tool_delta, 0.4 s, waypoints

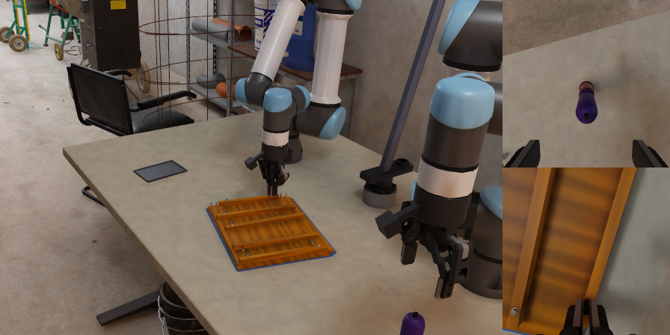R 91 737 1430, 0 100 0, -56 0 83, 6. L 284 487 680, 0 100 0, -32 0 95, 83. Camera 1547, 2 43 90, 100 -4 0

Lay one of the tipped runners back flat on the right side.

R500500499500500501512 L500500500500499500500
